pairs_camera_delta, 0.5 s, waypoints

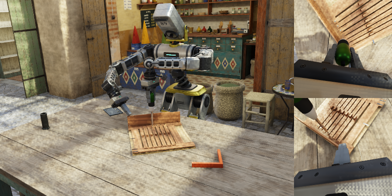R -104 88 1636, 61 77 -20, -60 28 -75, 0. L 23 10 1598, 5 95 29, -60 26 -76, 36. Base. Camera 677, -6 -95 -30

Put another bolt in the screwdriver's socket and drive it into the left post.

R: position x=+0 y=+2 z=+1 rotation rx=+0.2 ry=+0.0 rz=-0.1 | L: position x=+0 y=+4 z=+1 rotation rx=+0.5 ry=+0.0 rz=-0.1 grip=-10 | base forward=+0 left=+0 turn_left=+0.0
